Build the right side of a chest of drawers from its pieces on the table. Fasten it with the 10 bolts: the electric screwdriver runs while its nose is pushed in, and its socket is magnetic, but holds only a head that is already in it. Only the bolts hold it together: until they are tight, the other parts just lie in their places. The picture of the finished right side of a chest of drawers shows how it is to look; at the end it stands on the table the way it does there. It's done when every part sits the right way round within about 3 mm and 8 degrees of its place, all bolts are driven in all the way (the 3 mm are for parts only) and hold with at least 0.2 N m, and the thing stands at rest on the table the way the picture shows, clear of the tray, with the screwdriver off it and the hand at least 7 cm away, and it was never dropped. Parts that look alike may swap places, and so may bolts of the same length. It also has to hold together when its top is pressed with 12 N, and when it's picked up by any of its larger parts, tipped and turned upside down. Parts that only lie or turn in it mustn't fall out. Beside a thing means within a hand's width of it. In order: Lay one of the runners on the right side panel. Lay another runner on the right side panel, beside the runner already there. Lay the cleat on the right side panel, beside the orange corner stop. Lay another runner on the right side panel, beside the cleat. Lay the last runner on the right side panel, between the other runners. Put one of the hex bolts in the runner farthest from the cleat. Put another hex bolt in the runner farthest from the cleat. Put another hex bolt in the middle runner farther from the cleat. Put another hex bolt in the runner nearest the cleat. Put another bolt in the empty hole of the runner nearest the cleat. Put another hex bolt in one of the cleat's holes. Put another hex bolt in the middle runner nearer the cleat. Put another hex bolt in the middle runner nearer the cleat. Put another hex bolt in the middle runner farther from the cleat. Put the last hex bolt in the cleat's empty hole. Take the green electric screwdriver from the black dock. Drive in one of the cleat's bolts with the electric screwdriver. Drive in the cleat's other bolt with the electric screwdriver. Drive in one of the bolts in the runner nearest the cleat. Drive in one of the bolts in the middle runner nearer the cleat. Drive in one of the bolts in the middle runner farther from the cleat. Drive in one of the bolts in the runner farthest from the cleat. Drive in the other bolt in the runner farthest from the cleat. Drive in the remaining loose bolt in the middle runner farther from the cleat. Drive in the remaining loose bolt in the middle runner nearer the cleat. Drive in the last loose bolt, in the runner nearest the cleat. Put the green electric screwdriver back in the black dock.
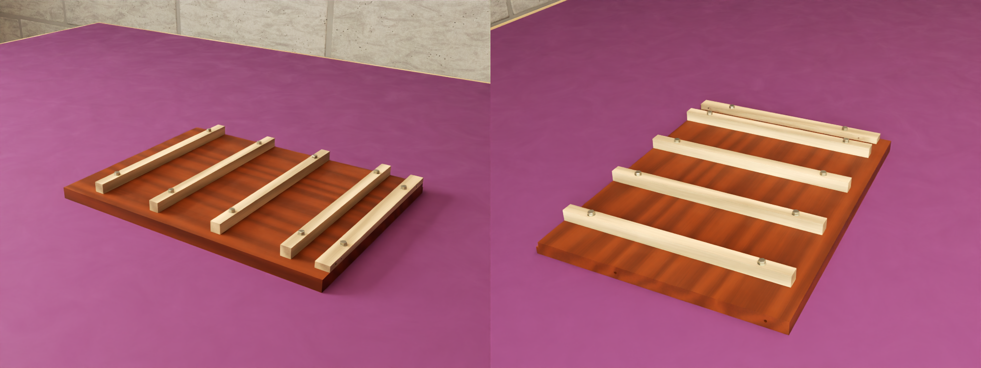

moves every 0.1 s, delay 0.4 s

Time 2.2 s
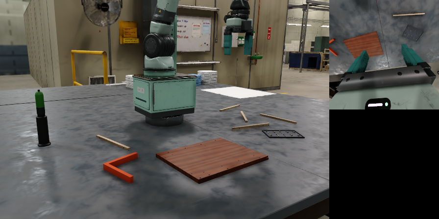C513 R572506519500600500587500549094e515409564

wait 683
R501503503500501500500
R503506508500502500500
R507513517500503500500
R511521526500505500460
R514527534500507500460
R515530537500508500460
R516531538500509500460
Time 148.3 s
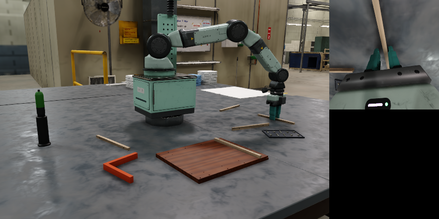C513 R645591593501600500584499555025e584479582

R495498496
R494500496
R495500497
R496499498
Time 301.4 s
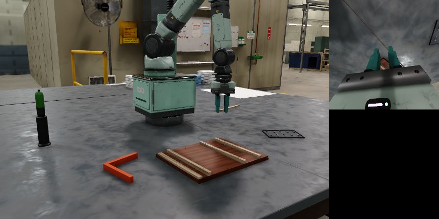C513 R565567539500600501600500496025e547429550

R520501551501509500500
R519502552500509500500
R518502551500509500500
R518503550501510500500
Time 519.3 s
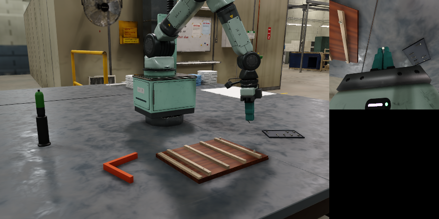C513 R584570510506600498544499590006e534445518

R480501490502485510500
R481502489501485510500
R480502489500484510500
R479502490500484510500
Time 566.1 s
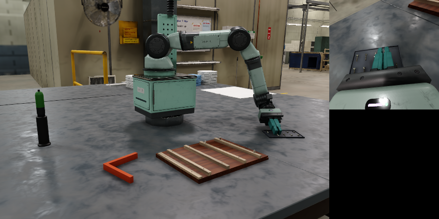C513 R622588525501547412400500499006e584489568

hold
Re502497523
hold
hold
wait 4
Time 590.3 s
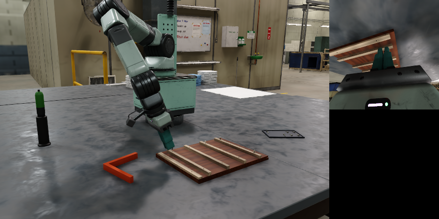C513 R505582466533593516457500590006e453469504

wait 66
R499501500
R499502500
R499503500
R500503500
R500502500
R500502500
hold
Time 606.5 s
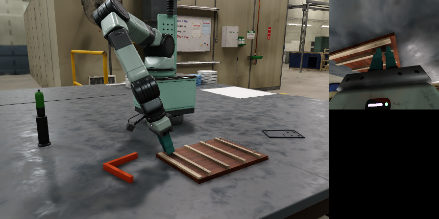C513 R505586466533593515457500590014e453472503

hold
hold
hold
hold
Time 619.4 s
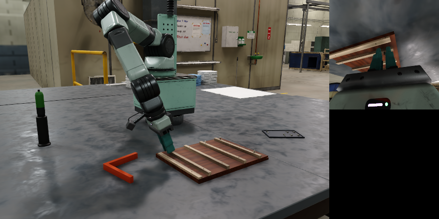C513 R505583466532593515457500590014e455468504

R545490522492489513500
R545492522491489513496
R545494522490490512500
R546495522490490512500
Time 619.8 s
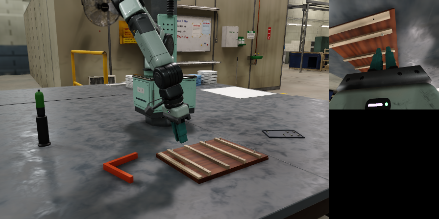C513 R520576473516598509446501584014e479452503

R547495522490489512500
R548496522489489511500
R547499523488489510500
R547500522488490510500
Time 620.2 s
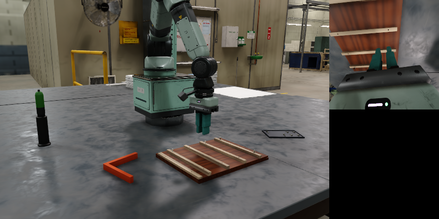C513 R539573483497600497434500575013e514443510

R548500521488489510500
R546500520487489509500
R546501522486489508500
R544502522487490508500
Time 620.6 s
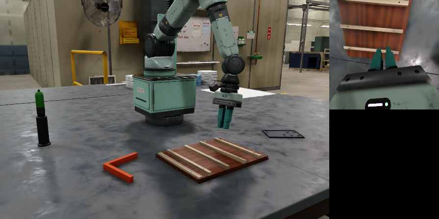C513 R560572492483596478422500563013e544443527

R547501523487490508500
R548502522486490507500
R548503522485489506500
R548505522485489505500
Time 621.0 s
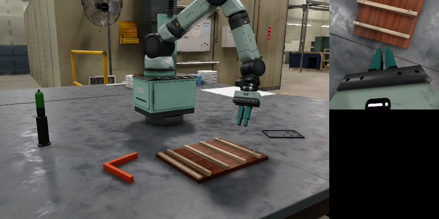C513 R580572501476587457413500550013e563449543

R548508523485489505500
R546510522485489504500
R545512522485489504500
R542515521486490503500
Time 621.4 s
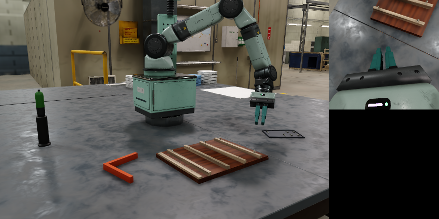C513 R600573511476573436406500535013e576462560

R534518516489492502500
R523519511492494501500
R512517506
R505512502498498500500
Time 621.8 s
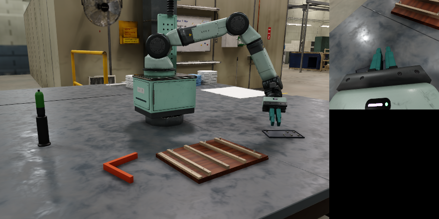C513 R620578520483555419402500520013e584481575

R501506501
R500502500
hold
hold
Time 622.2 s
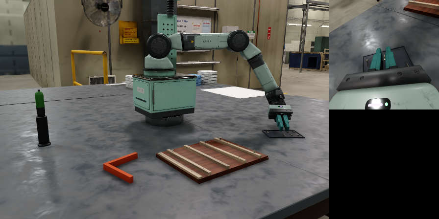C513 R629585525488547413401500514013e586494580

hold
hold
hold
hold
hold
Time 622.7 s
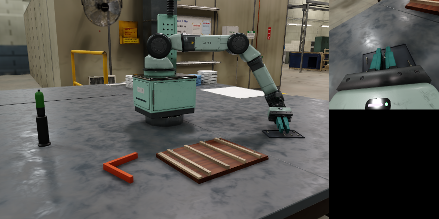C513 R629586525488546412401500513013e586495580

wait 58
R500501501
R501502501
R501503501
R500503500
R499504500
hold
R500502500500500500487
hold
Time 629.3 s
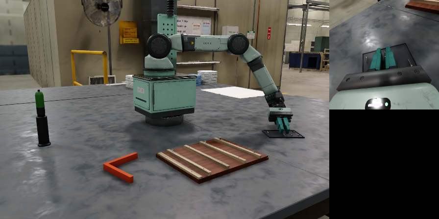C513 R629587525488546412401500513013e586496580

hold
hold
hold
hold
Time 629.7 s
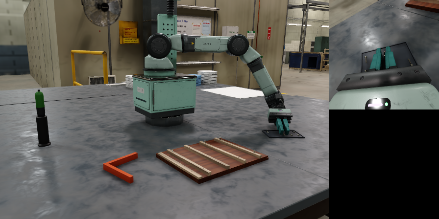C513 R629588525488546412401500513009e586497580

hold
hold
hold
Re500501510
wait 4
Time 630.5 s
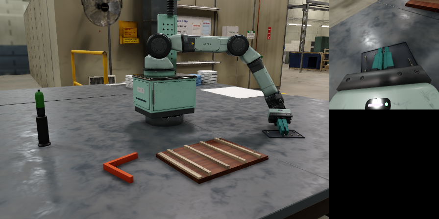C513 R629588525488547412401500513006e586497582

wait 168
R500499500
R500494500
R499488499501501500500
R492479492504503499500
R484472484507506499500
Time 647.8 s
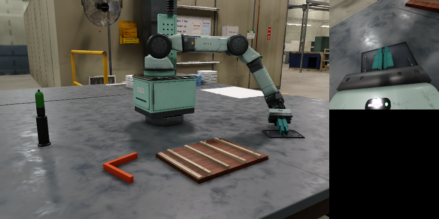C513 R629588525488546412401500513006e586497583

R476472477510509498500
R471477472512512498500
R468483470513512497500
R468487471513512496500
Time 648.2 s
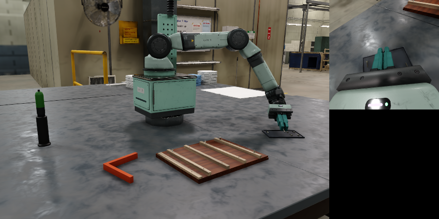C513 R626580522485551415402500517006e585485579

R468489471513513495500
R468490469513513495500
R468492468513512494500
R468494467512511494500
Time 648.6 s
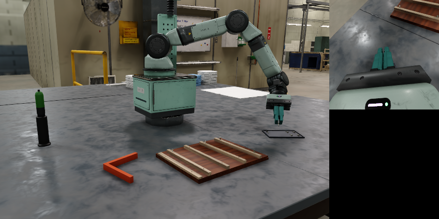C513 R613572509475567430406500534006e579468564

R467494465512512493500
R466495466512512492500
R466497467511512492500
R465499468511512492500
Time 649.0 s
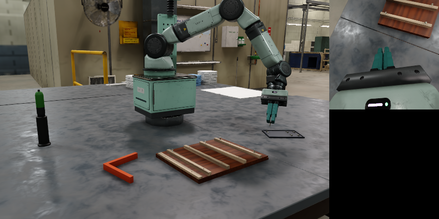C513 R598568496470581449414500551006e569457546

R465499468511512491500
R465500469510512490500
R465500468509512490500
R466501470509512490500
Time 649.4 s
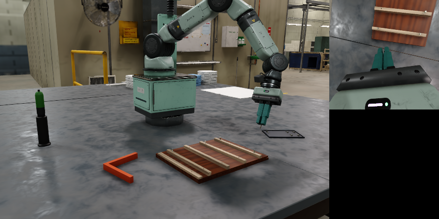C513 R583567481473591469425500566006e554452529

R465501470509512489500
R464502469508512488500
R466503471507512488500
R465505470507512488500
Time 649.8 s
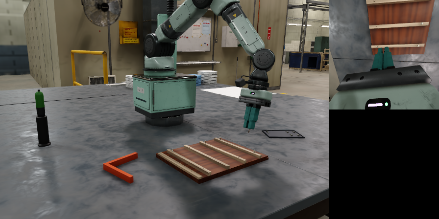C513 R569567468483598487437500578006e536451514

R467506471506512488500
R466507470506512488500
R464508470505512487500
R464510472504512487500
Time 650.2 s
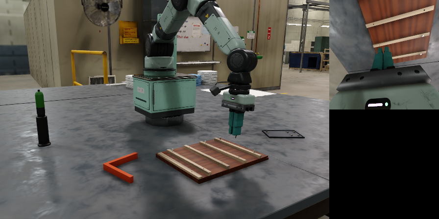C513 R553568455500600500453500588006e515455503

R466513474504511487500
R470515476503510488500
R475517480502509491500
R483516486501506494500
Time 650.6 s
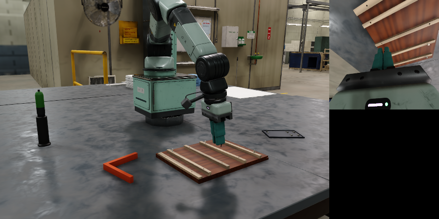C513 R538572442519598506470500595006e495465495

R492514492500503496500
R496512496500502498500
R499507499
hold
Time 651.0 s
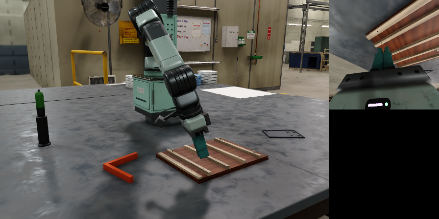C513 R528578434533594506482500598006e483477492

hold
hold
hold
hold
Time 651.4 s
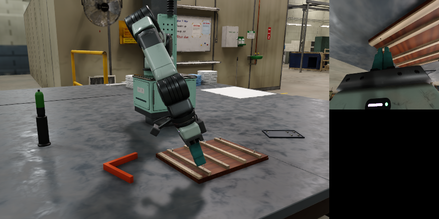C513 R526582433535593506484500599006e481480492

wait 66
R500501500
R500503501
R500503501
R500503501
R500503500
hold
R500502500
